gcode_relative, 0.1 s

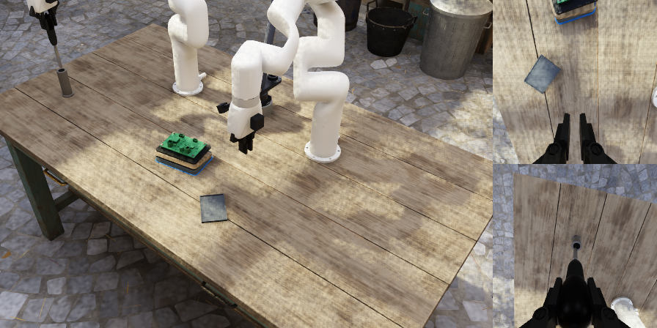R 408 -667 1081, 1 0 -100, -98 -19 -1, 34. L 400 260 970, 0 0 -100, -100 9 0, 13. Camera 1283 988 1878, -59 -48 -65, -63 77 0

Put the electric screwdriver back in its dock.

T1 G91 G1 X-0.3 Y-1.2 Z-2.1 A0.0 B0.0 C0.0 S10.4
